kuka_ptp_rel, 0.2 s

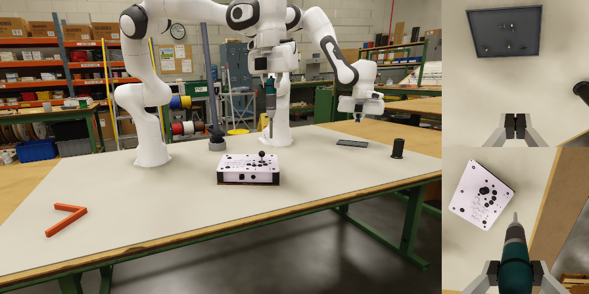R joints -7 19 51 95 -16 73 -52, 559 23 1130, 0 0 -100, 98 17 0, 34. L joints -54 -5 8 155 4 32 75, 334 646 912, -2 -5 -100, 83 56 -4, 2. Camera 1278 -384 1172, -91 29 -29, 32 95 -5

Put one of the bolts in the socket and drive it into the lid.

R: GRIP(0.0)
L: PTP_REL {A1 3.18, A2 -5.18, A3 1.40, A4 0.04, A5 3.22, A6 7.39, A7 -2.07}
L: GRIP(0.0)
